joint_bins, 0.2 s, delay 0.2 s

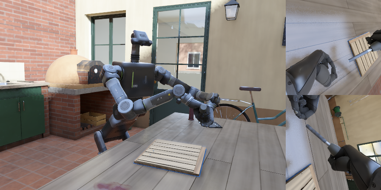R joints 56 6 -45 83 26 -65 -19, 629 25 896, 48 -15 -86, 51 85 13, 0, tips 35 65 102, 20 36 70, 5 34 70, -9 30 67, -21 28 66. L joints 47 51 -48 91 96 -63 64, 488 168 843, -32 -86 -39, -72 -5 70, 0, tips 18 -39 106, 19 -50 108, 7 -45 63, -10 -43 56, -22 -42 51. Torso joints 257. Base. Camera 1284 -922 1198, -77 62 -14, 62 78 3

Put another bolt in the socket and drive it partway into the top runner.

125 126 126 129 123 128 132 0 129 124 131 128 128 128 128 128 128 128 128 128 128 128 128 128 128 128 127 128 128 128 0 128 128 128 128 128 128 128 128 128 128 128 128 128 128 128 128 128 128 128
